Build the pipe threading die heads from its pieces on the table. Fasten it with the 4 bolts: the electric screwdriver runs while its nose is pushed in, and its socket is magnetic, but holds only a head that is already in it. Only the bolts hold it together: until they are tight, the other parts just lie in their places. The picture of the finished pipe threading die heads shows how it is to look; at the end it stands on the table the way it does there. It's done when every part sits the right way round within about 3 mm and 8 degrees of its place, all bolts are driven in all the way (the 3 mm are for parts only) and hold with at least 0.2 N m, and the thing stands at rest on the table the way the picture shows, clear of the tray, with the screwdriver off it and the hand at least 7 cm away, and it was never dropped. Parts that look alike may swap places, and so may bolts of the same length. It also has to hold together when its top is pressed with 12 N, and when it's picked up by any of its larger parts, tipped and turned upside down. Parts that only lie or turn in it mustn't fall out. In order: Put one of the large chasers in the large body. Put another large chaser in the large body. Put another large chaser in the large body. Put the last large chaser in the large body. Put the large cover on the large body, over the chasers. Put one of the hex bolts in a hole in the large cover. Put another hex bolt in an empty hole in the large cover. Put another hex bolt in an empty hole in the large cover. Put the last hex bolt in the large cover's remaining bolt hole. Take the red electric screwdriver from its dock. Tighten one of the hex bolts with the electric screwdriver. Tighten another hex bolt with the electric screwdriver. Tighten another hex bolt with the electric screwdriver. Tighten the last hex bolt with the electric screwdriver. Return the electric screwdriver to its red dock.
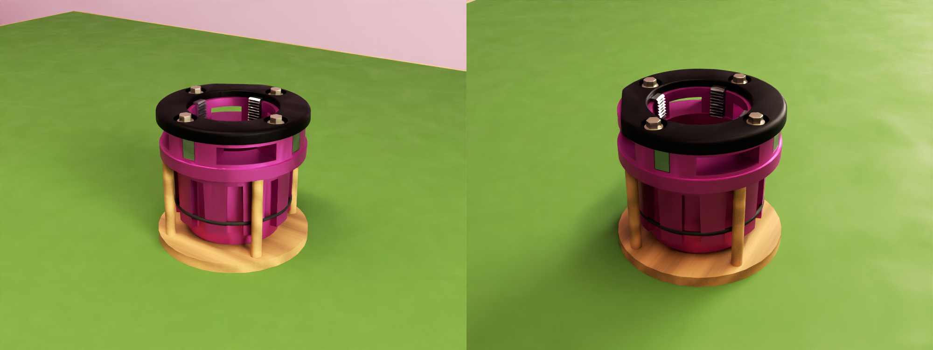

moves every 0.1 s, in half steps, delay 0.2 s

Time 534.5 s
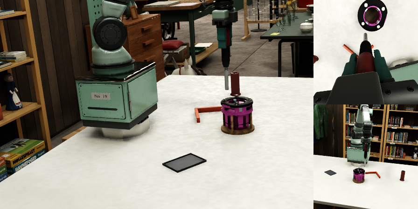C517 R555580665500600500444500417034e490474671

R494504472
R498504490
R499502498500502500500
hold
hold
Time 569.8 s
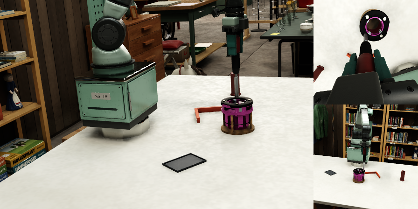C517 R564586662499600500438500421034e499478666

R500508500
R500510500
hold
R499508498
R499510498
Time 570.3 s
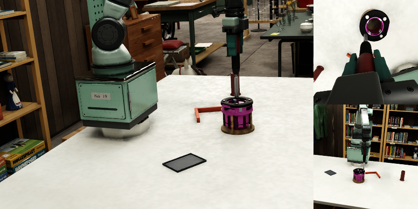C517 R564587662499600500438500421034e500479666

hold
R500510500
hold
R500510500
hold
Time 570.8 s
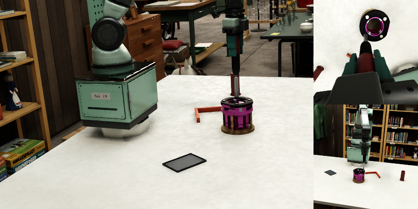C517 R564587662499600500438500421034e500479665

R500510500
hold
R500510500
hold
R499510498
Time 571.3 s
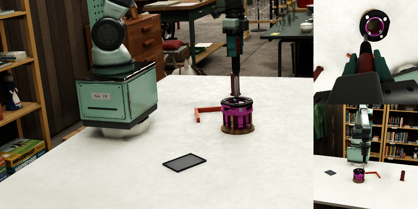C517 R564588662499600500438499421034e500479666

hold
R499510498
R500510500
R500510500
hold
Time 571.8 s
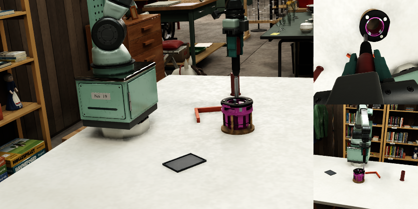C517 R564588662499600500438500421034e500479665

R500510500
hold
hold
hold
hold
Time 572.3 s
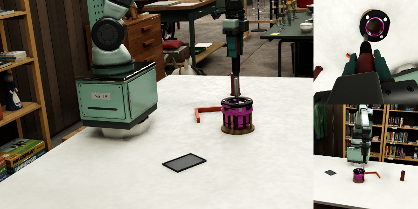C517 R564588662499600500439500421034e501479666

hold
hold
hold
hold
hold
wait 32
